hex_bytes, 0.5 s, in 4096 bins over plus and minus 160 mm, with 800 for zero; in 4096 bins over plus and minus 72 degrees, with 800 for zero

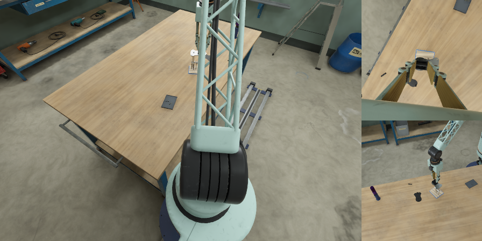R 145 613 1060, -1 100 0, -100 -1 9, 41. Base. Camera 825, 0 81 58, 100 0 0

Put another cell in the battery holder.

80E7F28857A27FB800D01800800800
